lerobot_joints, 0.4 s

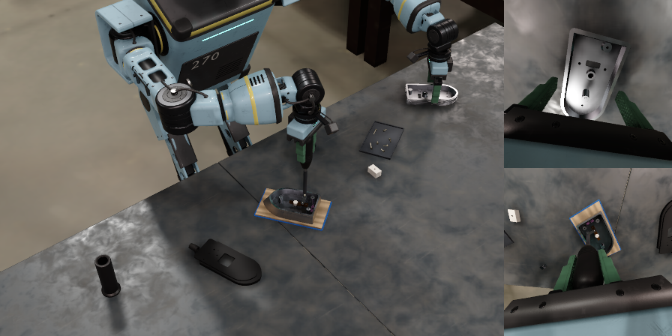R joints 118 13 -85 79 90 -95 46, 548 -29 957, 0 0 -100, 35 -94 0, 35. L joints 52 80 -37 86 82 -78 53, 422 592 793, 1 -1 -100, -77 64 -1, 100. Torso joints 399. Base. Camera 1573 -868 2164, -61 40 -69, 58 81 -4
{"right_j1.pos": 118.3, "right_j2.pos": 12.7, "right_j3.pos": -85.2, "right_j4.pos": 78.7, "right_j5.pos": 90.0, "right_j6.pos": -95.2, "right_j7.pos": 45.8, "right_grip.pos": 32, "left_j1.pos": 52.4, "left_j2.pos": 79.9, "left_j3.pos": -37.1, "left_j4.pos": 86.4, "left_j5.pos": 81.7, "left_j6.pos": -77.7, "left_j7.pos": 52.9, "left_grip.pos": 91, "t1.pos": 398.7, "forward.pos": 0.0, "left.pos": 0.0, "turn_left.pos": 0.0}

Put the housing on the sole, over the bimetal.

{"right_j1.pos": 118.1, "right_j2.pos": 12.8, "right_j3.pos": -85.3, "right_j4.pos": 78.7, "right_j5.pos": 89.8, "right_j6.pos": -95.0, "right_j7.pos": 45.7, "right_grip.pos": 0, "left_j1.pos": 51.7, "left_j2.pos": 79.1, "left_j3.pos": -37.4, "left_j4.pos": 85.7, "left_j5.pos": 81.1, "left_j6.pos": -76.6, "left_j7.pos": 52.6, "left_grip.pos": 91, "t1.pos": 398.8, "forward.pos": 0.0, "left.pos": 0.0, "turn_left.pos": 0.0}
